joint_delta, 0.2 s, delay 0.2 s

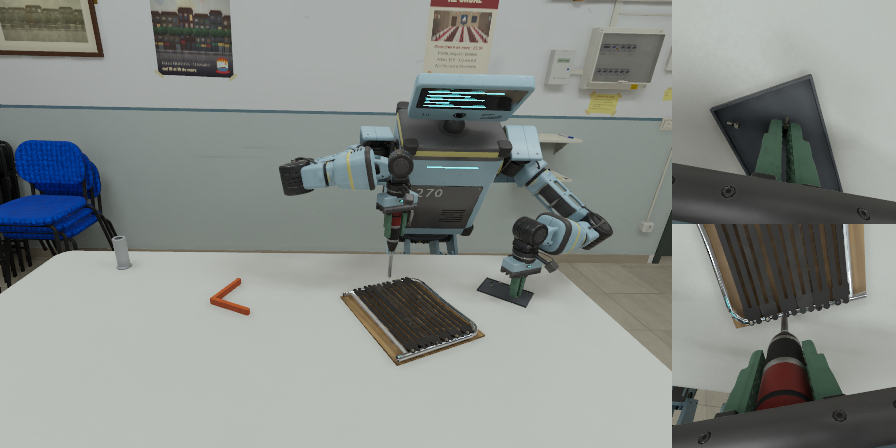R joints 111 53 -71 136 -84 102 59, 359 -210 195, 0 0 -100, 40 -92 0, 37. L joints 72 40 -61 121 -122 103 88, 401 171 15, 0 0 -100, 33 -95 0, 6. Torso joints 385. Base. Camera 1411 -408 654, -92 2 -38, 1 100 2

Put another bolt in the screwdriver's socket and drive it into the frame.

R501499501499502501500490 L499500499499499499500505 B500500500
